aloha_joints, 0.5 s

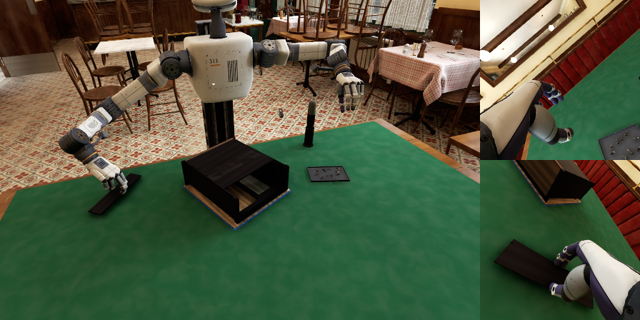R joints -7 61 17 86 93 -79 -64, 434 -518 789, 0 1 -100, 64 77 1, 36, tips 13 20 124, 24 69 125, 7 73 125, -10 43 56, -22 42 51. L joints 57 87 -53 121 58 -33 36, 558 340 1023, 48 -12 -87, -84 23 -50, 57, tips 15 -10 124, 24 -83 125, 6 -83 125, -10 -40 66, -21 -39 60. Torso joints 622. Base. Camera 1360 -293 1441, -80 22 -55, 29 95 -4
[0.999, 1.519, -0.924, 2.118, 1.010, -0.581, 0.627, 0.60, 0.015, -0.010, 0.124, 0.024, -0.083, 0.125, 0.006, -0.083, 0.125, -0.010, -0.040, 0.066, -0.021, -0.039, 0.060, -0.118, 1.058, 0.301, 1.497, 1.623, -1.377, -1.114, 0.37, 0.013, 0.020, 0.124, 0.024, 0.069, 0.125, 0.007, 0.073, 0.125, -0.010, 0.043, 0.056, -0.022, 0.042, 0.051, 0.622, 0.000, 0.000, 0.000]

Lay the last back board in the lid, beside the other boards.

[0.998, 1.520, -0.924, 2.118, 1.009, -0.581, 0.628, 0.60, 0.015, -0.010, 0.124, 0.024, -0.082, 0.125, 0.006, -0.083, 0.125, -0.010, -0.040, 0.066, -0.021, -0.039, 0.059, -0.069, 1.125, 0.315, 1.632, 1.629, -1.401, -0.888, 0.22, 0.018, 0.050, 0.115, 0.023, 0.056, 0.122, 0.006, 0.058, 0.120, -0.010, 0.044, 0.056, -0.021, 0.042, 0.051, 0.622, 0.000, 0.000, 0.000]
